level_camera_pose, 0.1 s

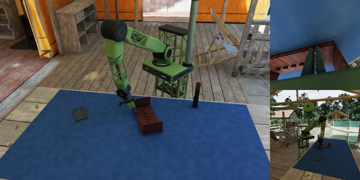R -29 1082 1293, 33 94 8, -22 0 97, 6. Base. Camera 1097, -2 56 83, 100 3 0
R493771573533594508478500597006 B500500500

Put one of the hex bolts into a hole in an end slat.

R493771573533594508478500597000
